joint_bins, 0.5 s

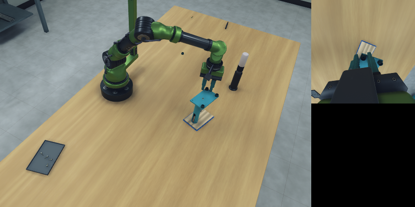R joints 21 36 51 88 -53 84 -94, 443 111 915, -1 -1 -100, 97 26 -2, 27. Camera 613 -773 1724, -30 61 -74, 87 48 4

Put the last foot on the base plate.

127 122 130 123 129 139 121 80
